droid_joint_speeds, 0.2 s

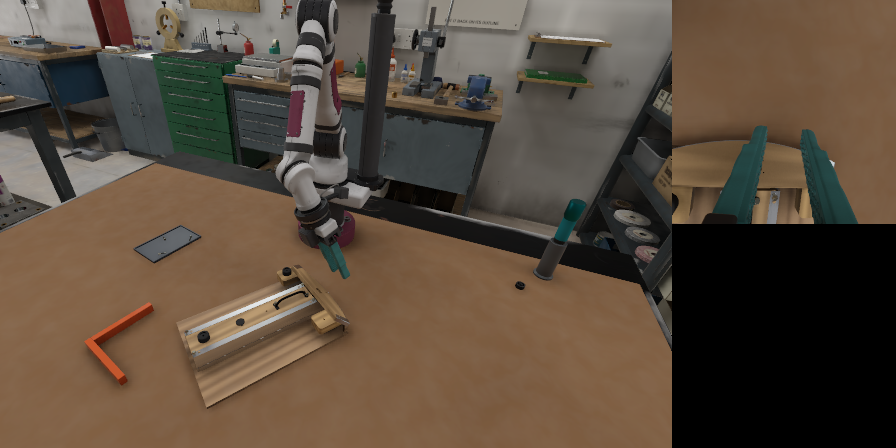R joints -11 20 134 27 42 -4, 244 137 99, -14 34 -93, 50 83 23, 31. Camera 785 337 599, -78 -30 -55, -39 92 4

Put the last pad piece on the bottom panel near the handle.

[-0.56, 0.03, 0.09, 0.61, -0.10, -1.20, 0.61]
